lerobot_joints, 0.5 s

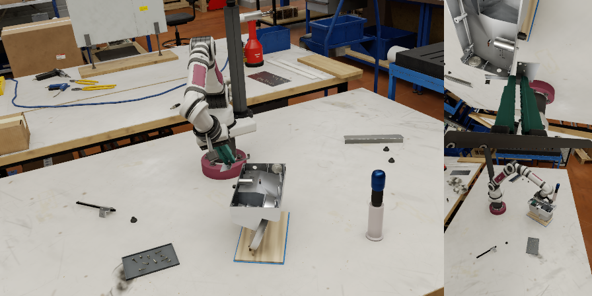R joints 26 38 73 -28 122 136, 352 -105 232, -33 42 -84, -47 -85 -24, 7. Camera 1382 -471 818, -85 29 -45, 37 92 -10
{"j1.pos": 25.7, "j2.pos": 37.8, "j3.pos": 73.1, "j4.pos": -28.1, "j5.pos": 122.3, "j6.pos": 135.7, "grip.pos": 8}

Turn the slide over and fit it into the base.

{"j1.pos": 12.9, "j2.pos": 39.6, "j3.pos": 75.0, "j4.pos": -30.3, "j5.pos": 123.1, "j6.pos": 155.0, "grip.pos": 0}
